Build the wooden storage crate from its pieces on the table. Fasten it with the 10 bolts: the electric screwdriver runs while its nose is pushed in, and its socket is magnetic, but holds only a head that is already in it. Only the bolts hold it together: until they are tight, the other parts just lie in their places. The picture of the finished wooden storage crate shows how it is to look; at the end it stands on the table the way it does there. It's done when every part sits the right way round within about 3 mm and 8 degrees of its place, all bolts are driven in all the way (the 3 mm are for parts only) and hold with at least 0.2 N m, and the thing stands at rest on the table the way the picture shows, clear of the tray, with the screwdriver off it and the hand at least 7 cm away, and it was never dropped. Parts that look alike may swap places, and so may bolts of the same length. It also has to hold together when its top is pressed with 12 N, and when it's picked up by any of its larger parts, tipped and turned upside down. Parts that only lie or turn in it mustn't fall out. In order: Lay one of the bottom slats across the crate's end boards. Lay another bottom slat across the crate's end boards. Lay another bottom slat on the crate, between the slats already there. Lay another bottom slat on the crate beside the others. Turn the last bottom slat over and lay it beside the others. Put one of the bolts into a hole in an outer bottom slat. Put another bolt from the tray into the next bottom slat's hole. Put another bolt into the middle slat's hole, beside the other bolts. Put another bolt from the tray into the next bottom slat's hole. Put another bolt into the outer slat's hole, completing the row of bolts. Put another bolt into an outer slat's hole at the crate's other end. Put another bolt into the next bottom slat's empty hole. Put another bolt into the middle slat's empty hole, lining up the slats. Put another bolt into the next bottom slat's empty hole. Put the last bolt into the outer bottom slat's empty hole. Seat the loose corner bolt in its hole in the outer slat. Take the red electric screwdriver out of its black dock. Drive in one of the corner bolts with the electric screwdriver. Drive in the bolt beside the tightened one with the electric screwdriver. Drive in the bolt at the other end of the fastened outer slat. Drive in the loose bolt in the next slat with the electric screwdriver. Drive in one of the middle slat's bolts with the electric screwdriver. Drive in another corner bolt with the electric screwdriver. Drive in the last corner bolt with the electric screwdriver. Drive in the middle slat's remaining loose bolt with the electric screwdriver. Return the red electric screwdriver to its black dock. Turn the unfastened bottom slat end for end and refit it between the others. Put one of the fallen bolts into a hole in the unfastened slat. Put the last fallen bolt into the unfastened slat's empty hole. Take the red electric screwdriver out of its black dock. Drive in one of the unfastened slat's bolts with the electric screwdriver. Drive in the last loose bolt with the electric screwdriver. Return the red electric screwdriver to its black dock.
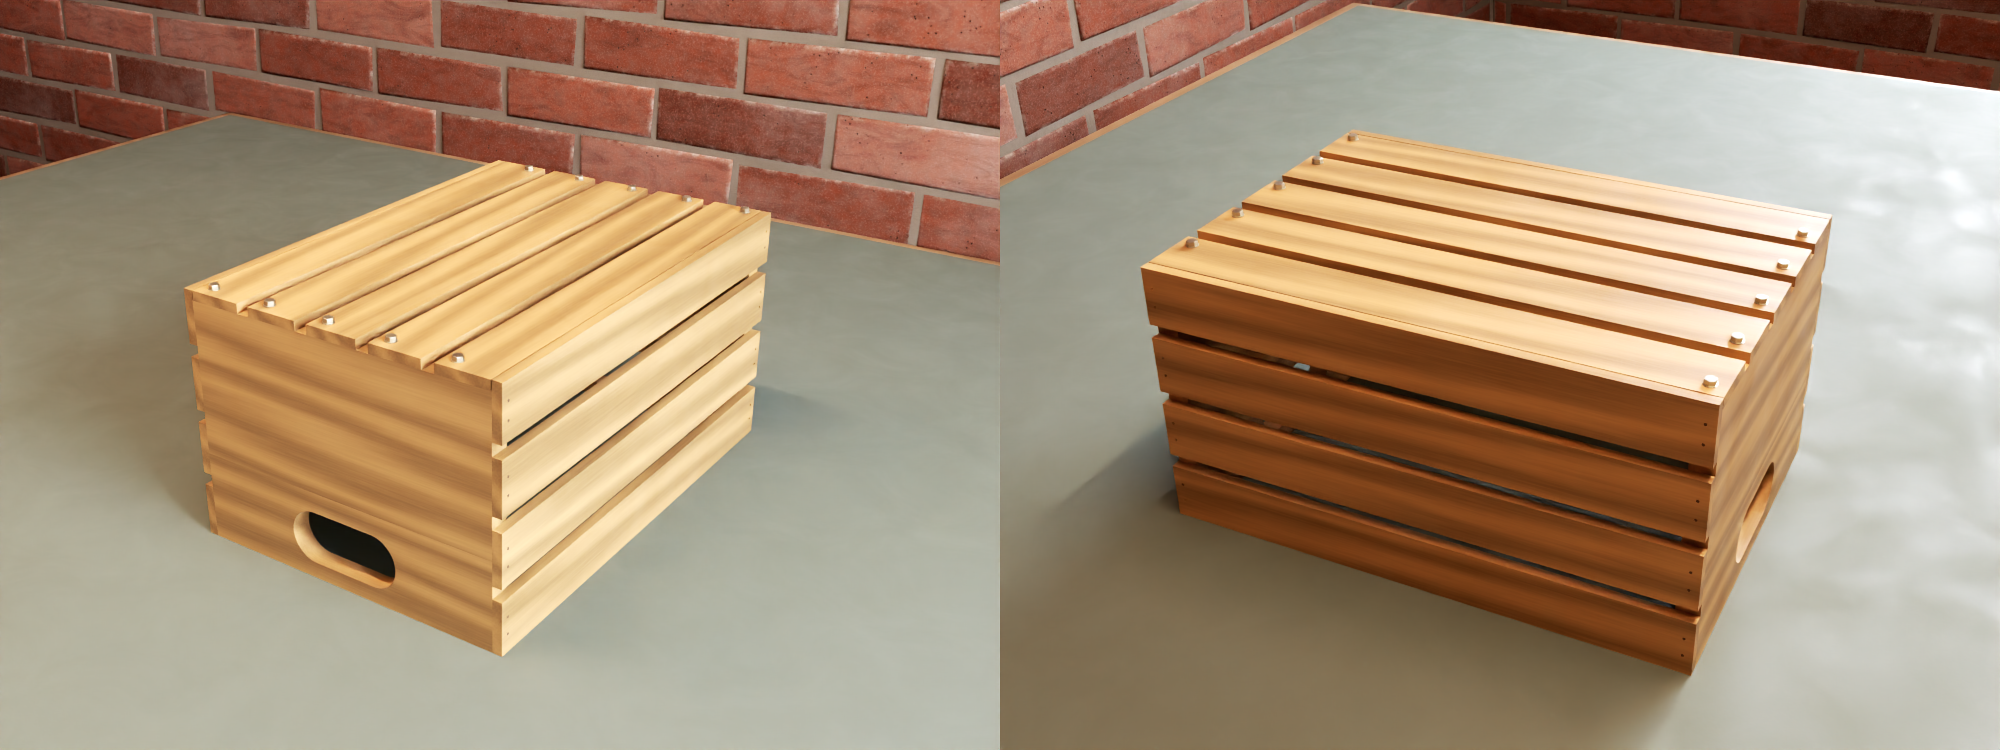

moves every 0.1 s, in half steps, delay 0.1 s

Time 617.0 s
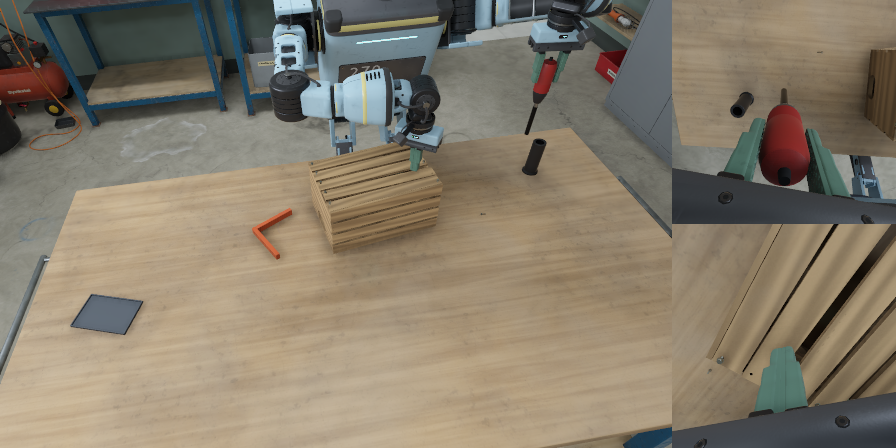C546 R546688476500600500411500546000e469635485 L622639496501600500400501502037e665613553

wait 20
R500502500
R502512500
R504522502
R504520502
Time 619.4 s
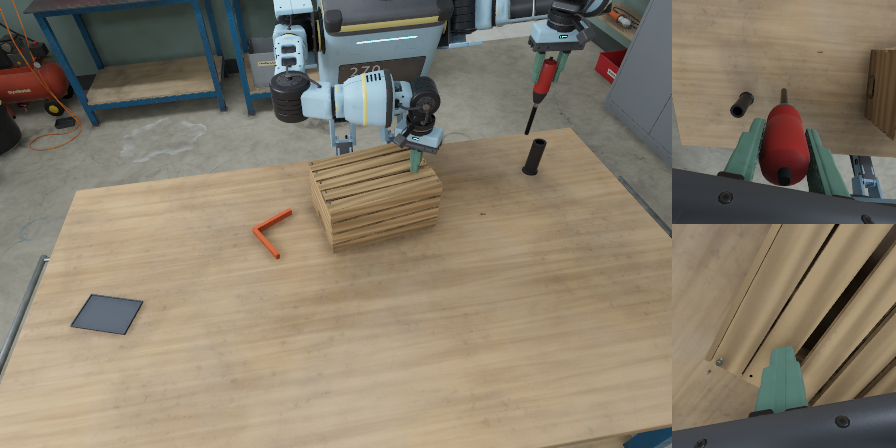C546 R546689476500600500411500546000e469635485 L622639496501600500400501502037e665613554

R502510500
R500504500
hold
hold
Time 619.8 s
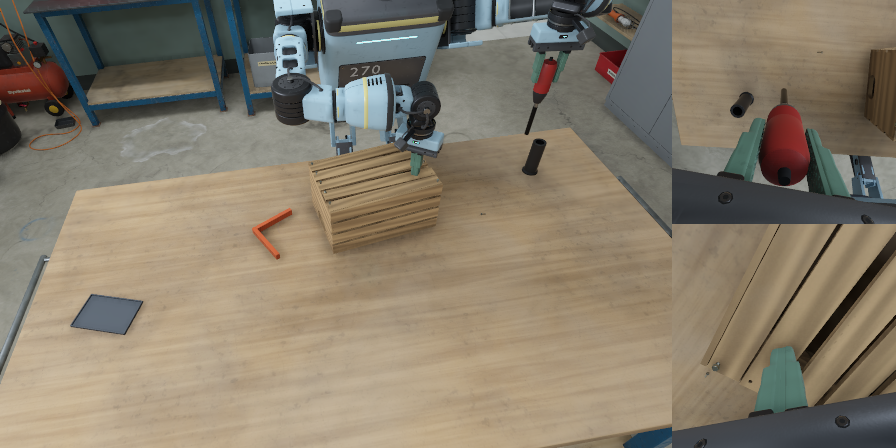C546 R547692476500600500411500546000e470637485 L622639496501600500400501502037e665613553

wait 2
R500502500
R500504500
R500504500
R500504500
hold
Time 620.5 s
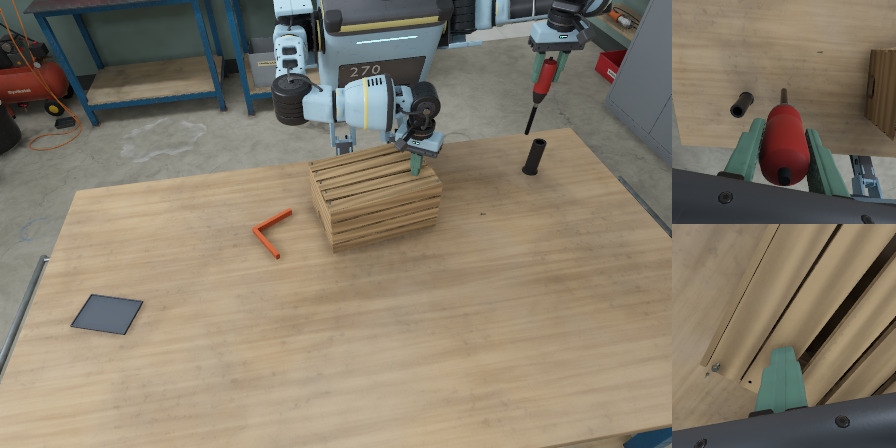C546 R547692476500600500411500546000e470637485 L622639496501600500400501502037e665613554

hold
R498506500
hold
R496504500
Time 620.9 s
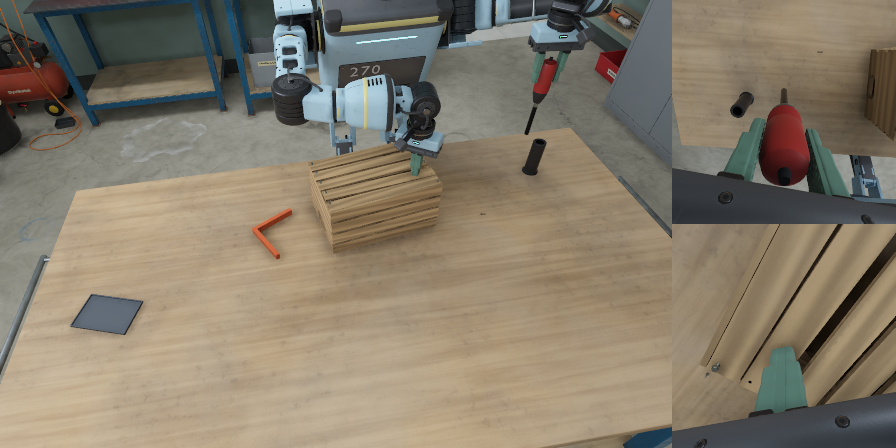C546 R547692476500600500411500546000e470637485 L622639496501600500400501502037e665613554

hold
hold
R494504501
hold
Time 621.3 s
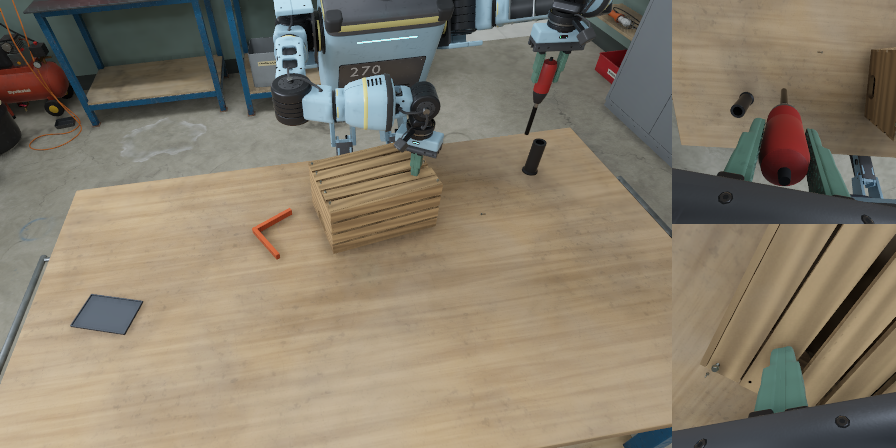C546 R547692476501600500411501546000e469637485 L622639496501600500400501502037e665613554

hold
hold
hold
hold
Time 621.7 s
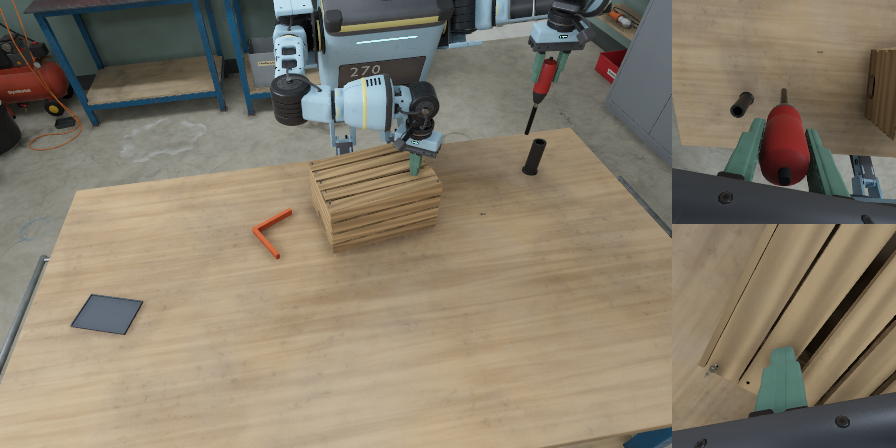C546 R546692477501600500411501546000e469637485 L622639496501600500400501502037e665613554

hold
hold
R498504498
hold
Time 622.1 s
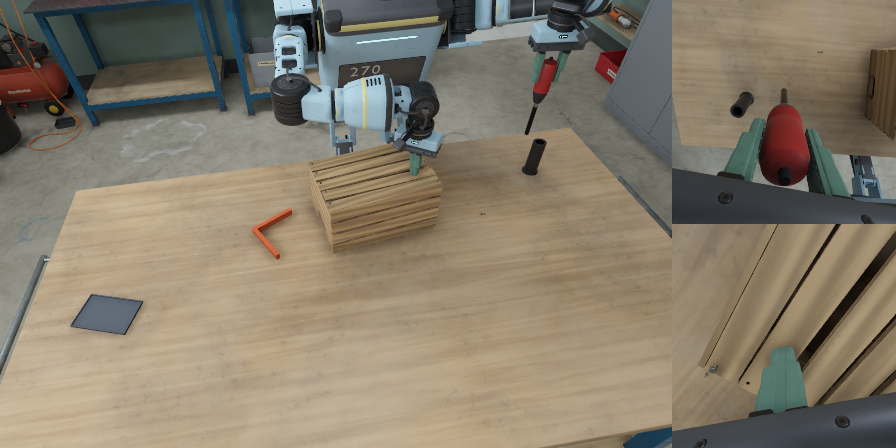C546 R546692477500600500411500546000e469637485 L622639496501600500400501502037e665613553

R498502500
R498496500
R498488500
R500484500
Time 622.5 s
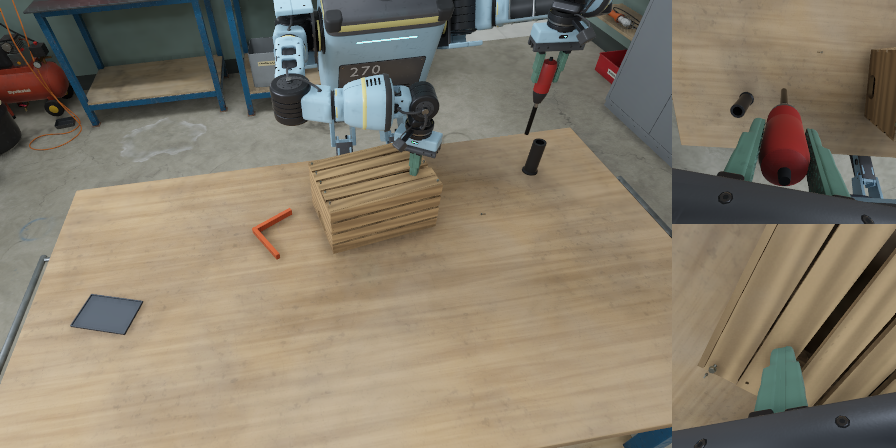C546 R546692476500600500411500546000e469637485 L622639496501600500400501502037e665613553

R500484500
R500486500
R500492500
hold
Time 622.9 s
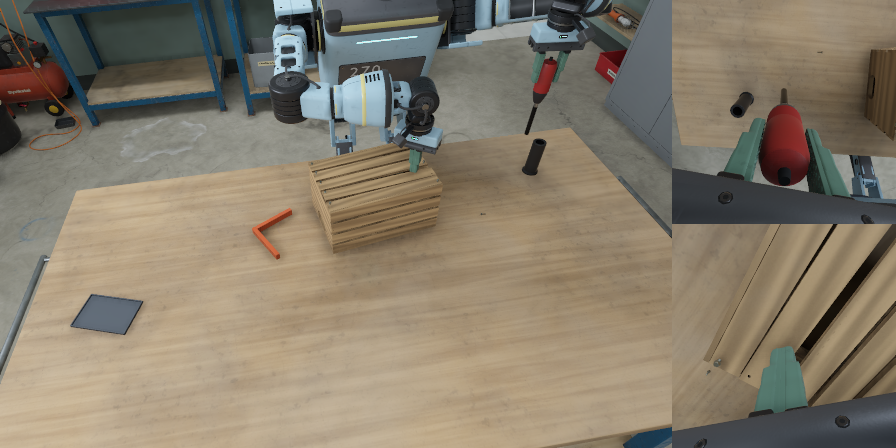C546 R546689476500600500411500546000e469636485 L622639496501600500400501502037e665613554

hold
hold
hold
hold
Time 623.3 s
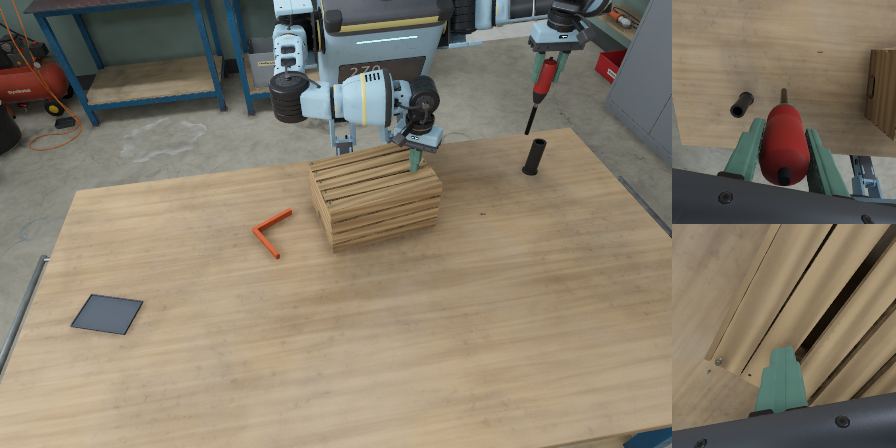C546 R546689476500600500411500546000e469635485 L622639496501600500400501502037e665613553

hold
hold
hold
hold
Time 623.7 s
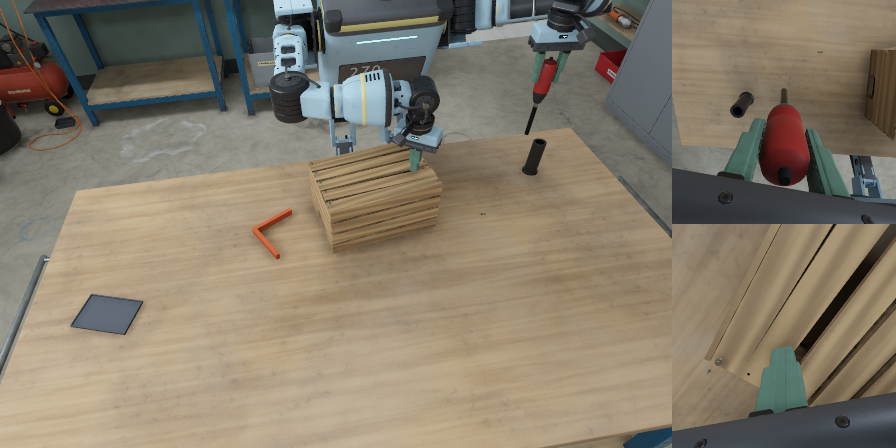C546 R546689476500600500411500546000e469635485 L622639496501600500400501502037e665613553

hold
hold
hold
hold
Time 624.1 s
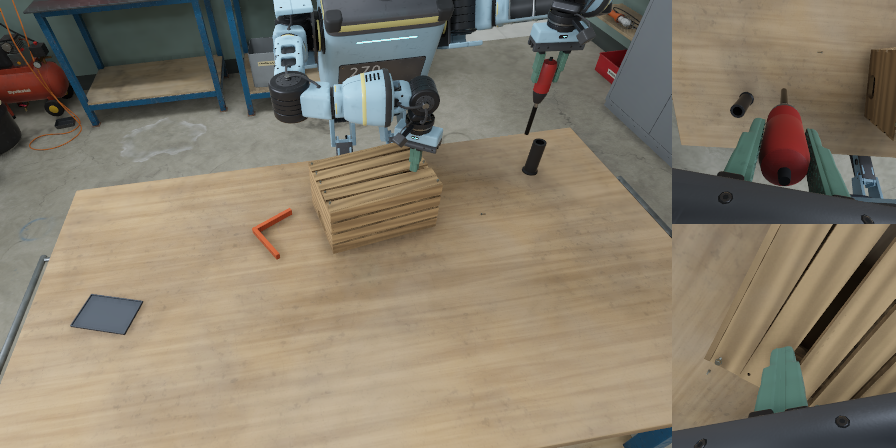C546 R546689476500600500411500546000e469635485 L622639496501600500400501502037e665613553

hold
hold
hold
hold
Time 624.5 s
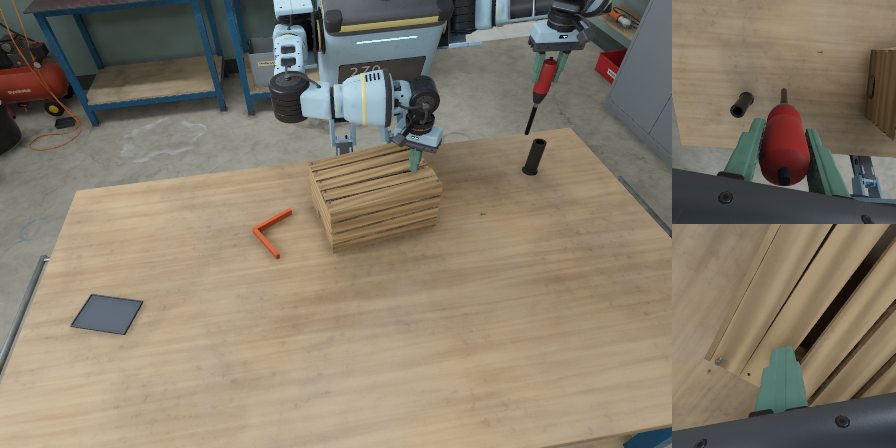C546 R546689476500600500411500546000e469635485 L622639496501600500400501502037e665613553

hold
hold
hold
hold
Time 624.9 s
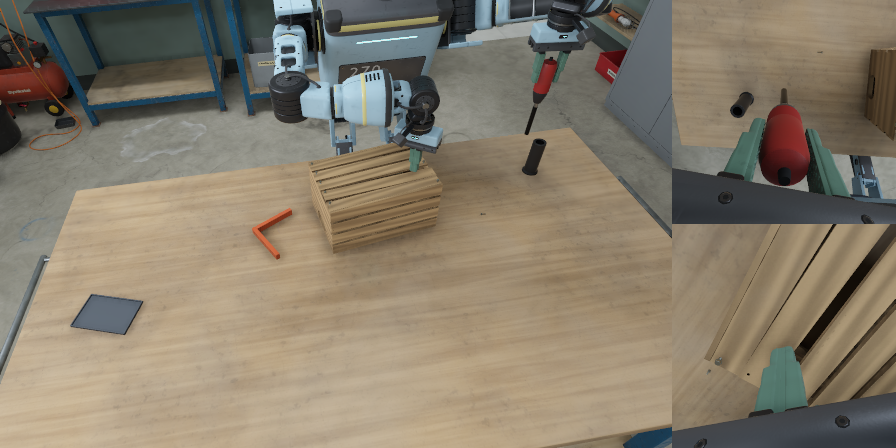C546 R546689476500600500411500546000e469635485 L622639496501600500400501502037e665613554

hold
hold
hold
hold
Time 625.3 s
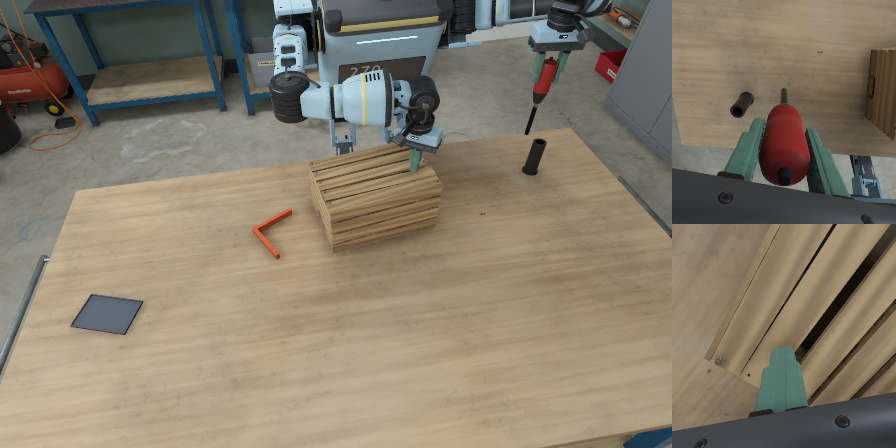C546 R546689476500600500411500546000e469635485 L622639496501600500400501502037e665613553

hold
hold
hold
hold
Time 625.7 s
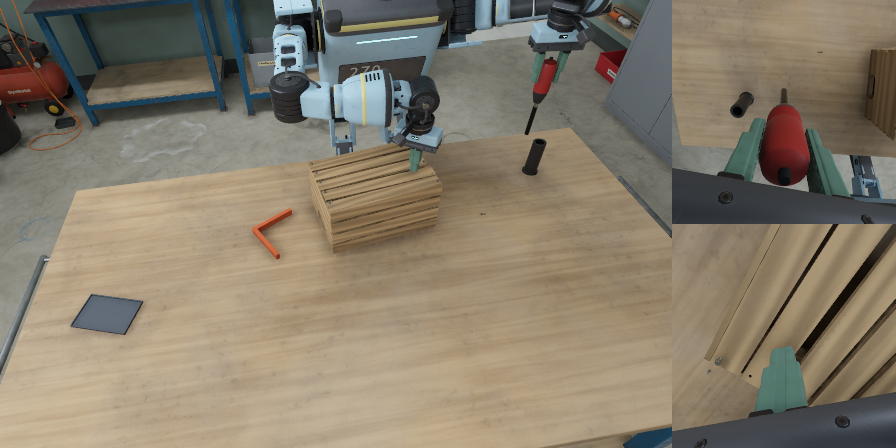C546 R546689476500600500411500546000e469635485 L622639496501600500400501502037e665613553

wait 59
R498496500500496500500
R492492497500486500500
R483488494500476500500
R473492491500464500500
R466496488500454500500
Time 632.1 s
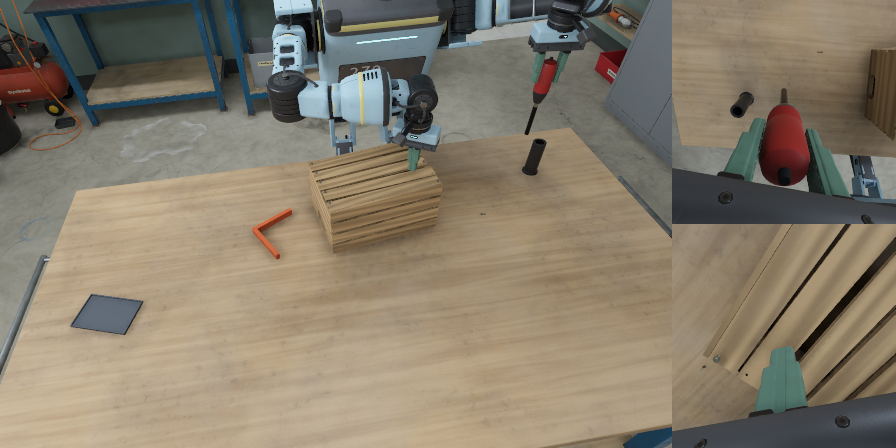C546 R544687476500600500407500537000e467635485 L622639496501600500400501502037e665613554

R464500488500450500500
R466498488500450500500
R466498488500450500500e468492502
R464498488500452500500
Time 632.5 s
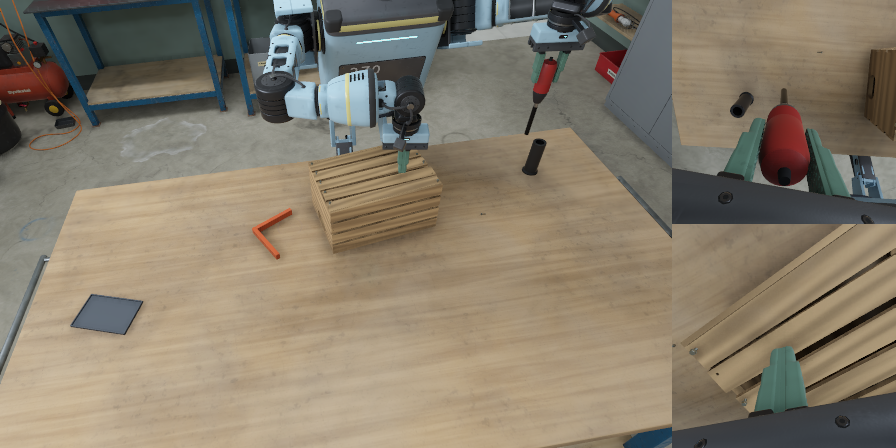C546 R537687473501600500400500501000e460635485 L622639496501600500400501502037e665613554

R465498490500452500500
R465498490500450502500
R464498488500450502500
R466498488500452500500
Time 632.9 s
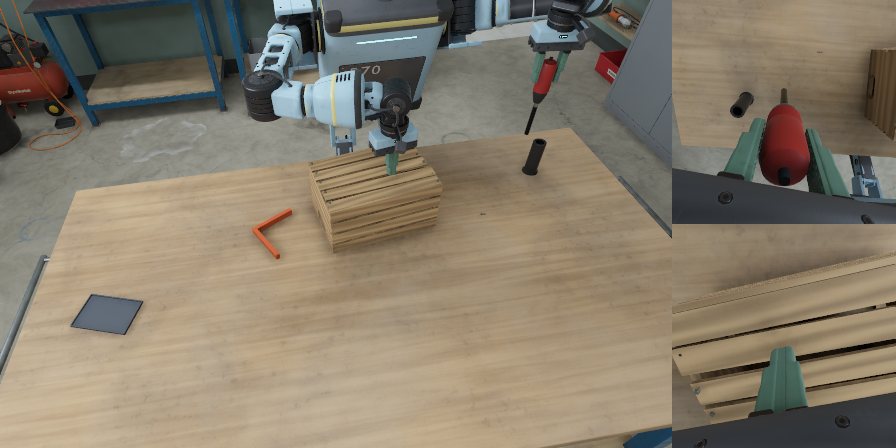C546 R529686471500600501407500463000e453634485 L622639496501600500400501502037e665613553

R465498490500452500500
R465498490500450500500e469494508
R465498490500450500500
R466498488500450500500
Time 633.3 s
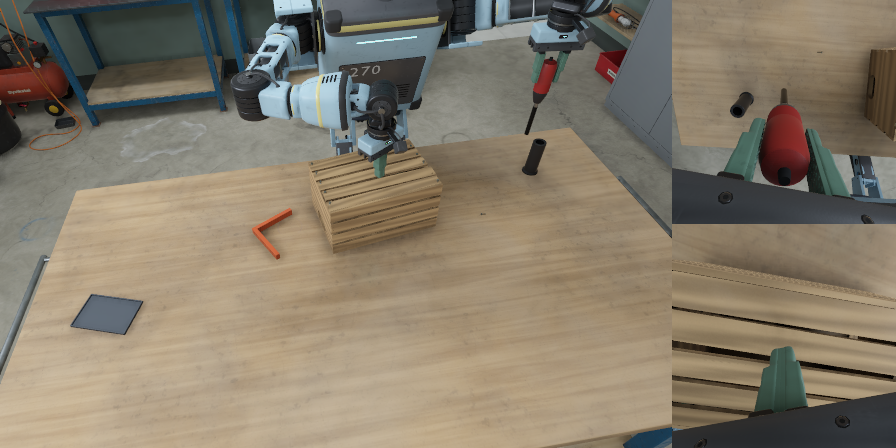C546 R522686469500600501427501432000e446634487 L622639496501600500400501502037e665613553

R466500488500452500500
R465498490500452500500
R465498490500450500500
R467498490500450500500
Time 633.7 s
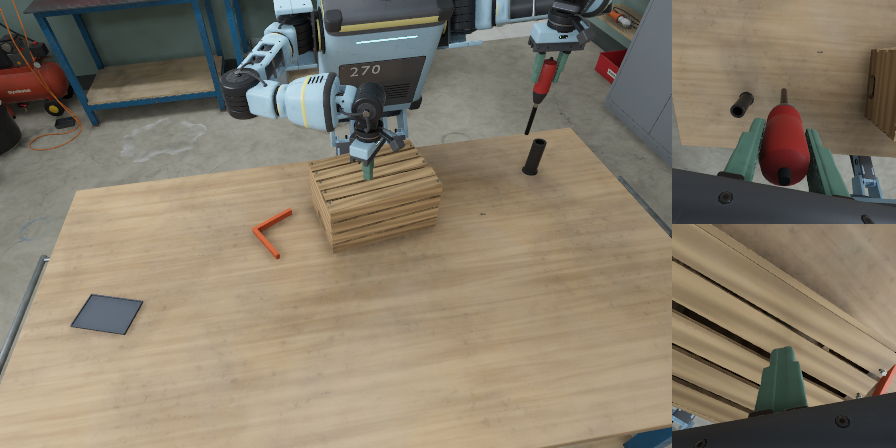C546 R514685467500600501457501410000e439634489 L622639496501600500400501502037e665613554

R466498488500452502500e475492509
R466498488500452502500
R467498490500450500500
R467498490500452500500
